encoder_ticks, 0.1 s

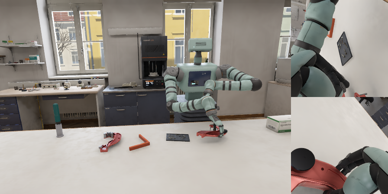R joints 47 14 -29 87 47 -96 61, 570 -49 50, -8 4 -100, 98 19 -7, 36, tips 13 16 104, 18 65 105, 3 65 105. L joints 80 33 -81 134 55 -95 65, 360 -40 142, 48 13 -87, -26 97 0, 0, tips 17 -37 68, 15 -38 104, 5 -37 63. Torso joints 222. Base. Camera 1516 -540 515, -97 6 -22, 6 100 -3
2582,2212,1716,3033,2581,952,2747,36,13,16,104,18,65,105,3,65,105,2954,2420,1126,3569,2673,968,2783,0,17,-37,68,15,-38,104,5,-37,63,222,0,0,2048

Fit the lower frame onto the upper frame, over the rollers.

2600,2208,1737,3055,2614,891,2767,21,14,38,99,18,50,102,4,59,104,2954,2420,1126,3569,2673,968,2783,0,18,-38,68,15,-40,104,5,-36,63,222,0,0,2048
